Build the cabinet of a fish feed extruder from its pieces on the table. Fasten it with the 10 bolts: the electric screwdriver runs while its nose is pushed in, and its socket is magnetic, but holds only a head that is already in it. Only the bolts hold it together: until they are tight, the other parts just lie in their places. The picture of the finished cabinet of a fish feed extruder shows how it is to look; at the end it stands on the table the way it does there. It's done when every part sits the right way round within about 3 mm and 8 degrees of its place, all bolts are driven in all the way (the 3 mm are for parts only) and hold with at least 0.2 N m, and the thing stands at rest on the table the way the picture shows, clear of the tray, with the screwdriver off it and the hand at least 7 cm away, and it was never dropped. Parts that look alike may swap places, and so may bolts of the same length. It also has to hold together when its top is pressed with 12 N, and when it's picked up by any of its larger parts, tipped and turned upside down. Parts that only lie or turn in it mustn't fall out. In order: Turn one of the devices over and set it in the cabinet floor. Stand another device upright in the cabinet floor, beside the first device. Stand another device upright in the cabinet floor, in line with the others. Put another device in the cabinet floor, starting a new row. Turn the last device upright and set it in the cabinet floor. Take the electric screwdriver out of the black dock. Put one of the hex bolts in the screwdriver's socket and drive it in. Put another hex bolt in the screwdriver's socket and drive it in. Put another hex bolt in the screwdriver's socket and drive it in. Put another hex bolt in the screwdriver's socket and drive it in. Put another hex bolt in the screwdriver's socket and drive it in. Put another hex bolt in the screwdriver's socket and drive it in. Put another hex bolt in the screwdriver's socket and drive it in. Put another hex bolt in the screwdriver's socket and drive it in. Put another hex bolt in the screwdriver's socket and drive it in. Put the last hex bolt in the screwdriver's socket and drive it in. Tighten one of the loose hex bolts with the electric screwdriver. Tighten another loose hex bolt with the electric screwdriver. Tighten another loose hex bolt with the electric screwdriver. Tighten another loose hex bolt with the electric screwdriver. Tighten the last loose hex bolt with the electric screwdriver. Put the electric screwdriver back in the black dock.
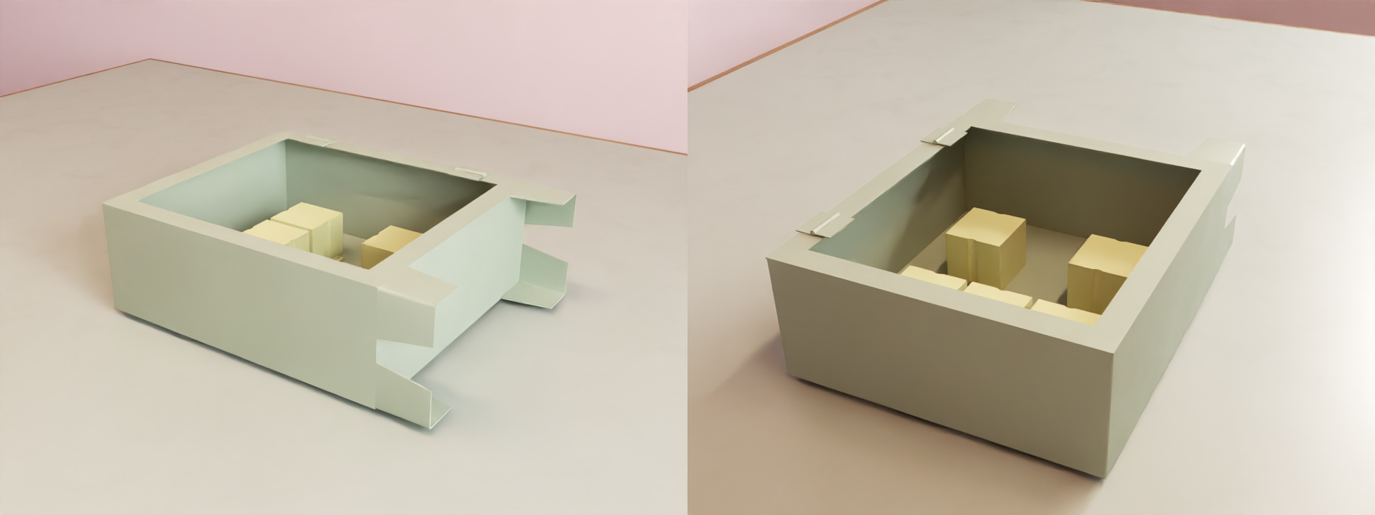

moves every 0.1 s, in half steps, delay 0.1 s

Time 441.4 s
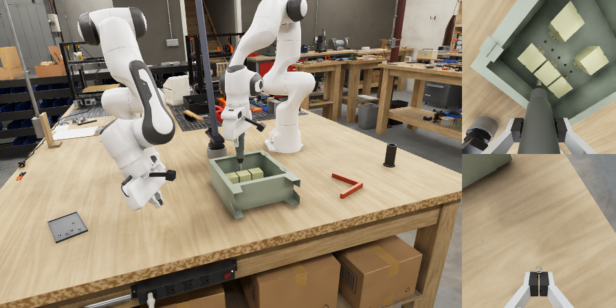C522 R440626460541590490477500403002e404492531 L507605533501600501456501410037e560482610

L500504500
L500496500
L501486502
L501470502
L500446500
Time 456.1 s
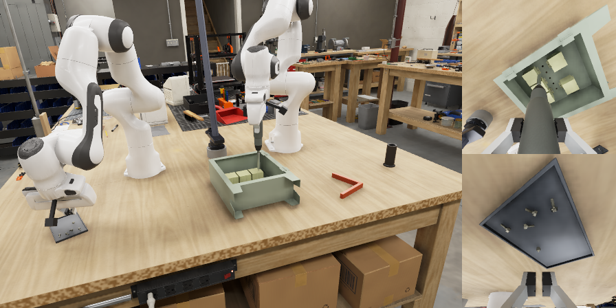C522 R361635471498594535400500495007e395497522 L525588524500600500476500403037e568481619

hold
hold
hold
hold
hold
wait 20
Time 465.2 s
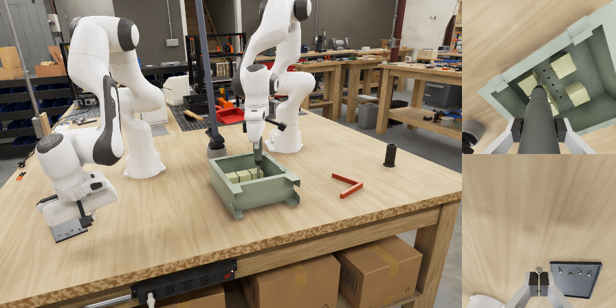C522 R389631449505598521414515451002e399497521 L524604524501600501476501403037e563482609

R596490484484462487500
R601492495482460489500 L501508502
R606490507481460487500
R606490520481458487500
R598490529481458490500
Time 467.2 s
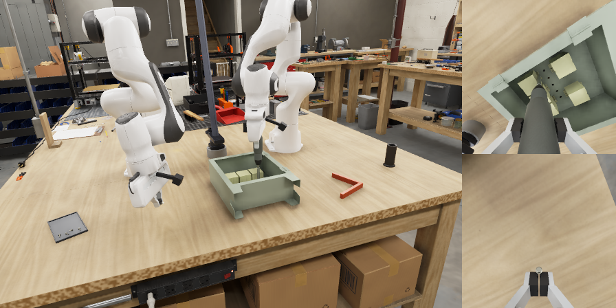C522 R439625460518598496477500403002e407491533 L524604524500600501476501403037e563482609

hold
hold
L500494500
L500488500
L502474499
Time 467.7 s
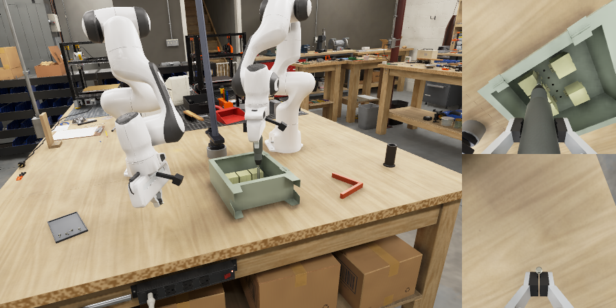C522 R439625460518598496477500403002e407491533 L524603524500600500476501403037e564482609

L500456500
L499440498
L497422497
L499408496
L500398497
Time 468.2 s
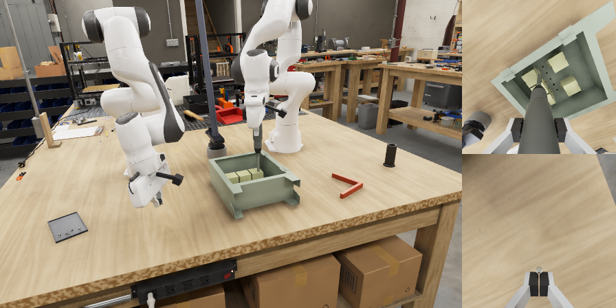C522 R439625460518598496477500403002e407491533 L524589523500600500476500403037e567481617

L494406487501502504500
L478430461502504512500
L463464437506506519500
L452496422505508525500
R500500500 L447514416505508527500
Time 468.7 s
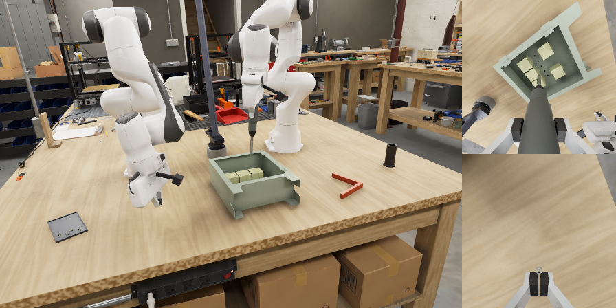C522 R439625460518598496477500403002e407490533 L519571514491600503472500404037e568481619

L446520412505508527500
L446520412503508529500
L445518410501508528500
L446518409501506528500
L446516409503506529500
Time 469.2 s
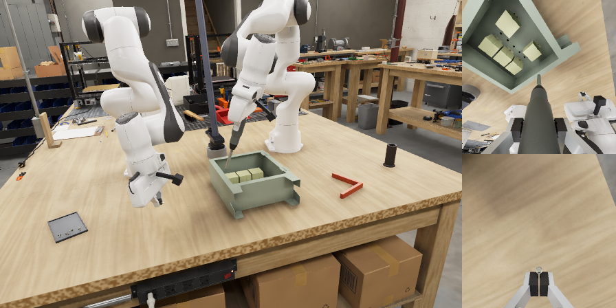C522 R439625460518598496476500403002e407490533 L504576491467594508465496407037e559486595

L449516409503506529500
L448516411501506528500
L449518409499506530500e477564417
L450518411500506531500
L450520414501506528500
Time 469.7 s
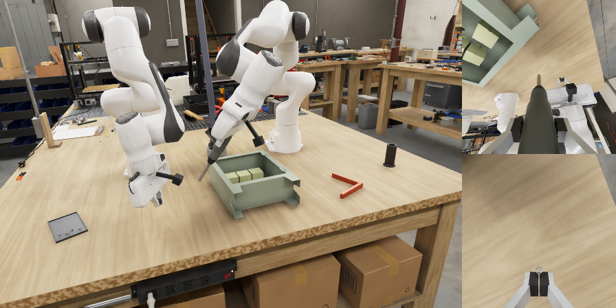C522 R439625460518598496476500403002e407490533 L490581468446583514460489409037e553500572

L447524425499504527500
L446528443501502523500
L452530462500502516500
L463526479499500511500
L474518494
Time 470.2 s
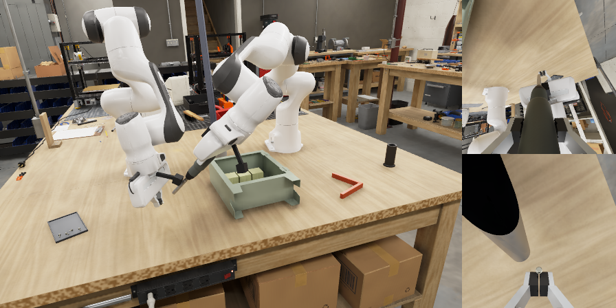C522 R439625460518598496477500403002e407490533 L477588452433572517458483411037e549520555

L487510500
L494504502500500500500
hold
hold
hold
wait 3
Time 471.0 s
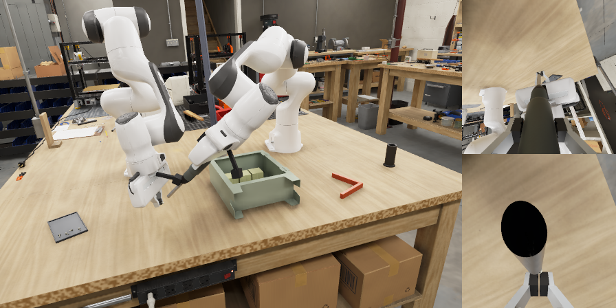C522 R439625460518598496477500403002e407490533 L474590452432571517459482411037e548523553

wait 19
L497500500501498502500
L493506501503496500500
L487514500507494499500
L484520500509494498500
L484520500507494499500
L487512500503496500500
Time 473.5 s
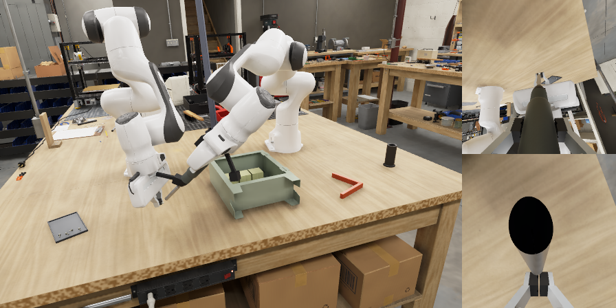C522 R439625460518598496477500403002e407490533 L472593452432571517463486408037e547525552

R500498500 L490504501
L494498500
L496498498
L500500497
L502502499
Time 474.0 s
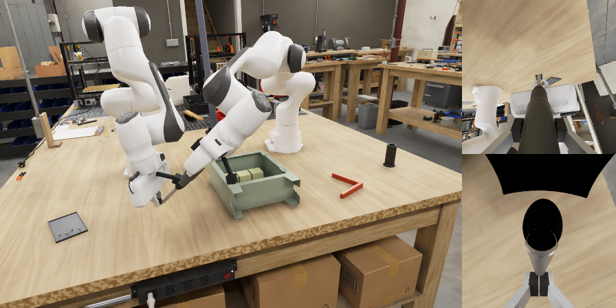C522 R439625460518598496477500403002e407490533 L470595452432571517464487408037e546526552

L503502503
L500500506
L495496504
L494496500
L497500497
